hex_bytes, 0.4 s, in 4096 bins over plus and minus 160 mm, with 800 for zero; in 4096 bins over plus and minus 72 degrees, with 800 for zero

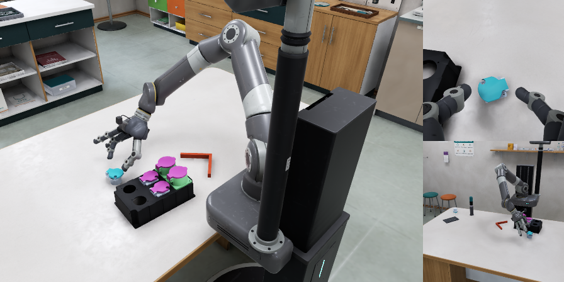R -339 822 1056, -47 74 -49, -71 1 71, 74, tips 0 -49 176, 30 125 157, 0 48 178, -30 124 157. Base. Camera 915, 1 57 82, 100 -1 0

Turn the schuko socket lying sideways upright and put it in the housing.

85B7D281D68C67EA1D81C800800800800800800800800800800800800800800800
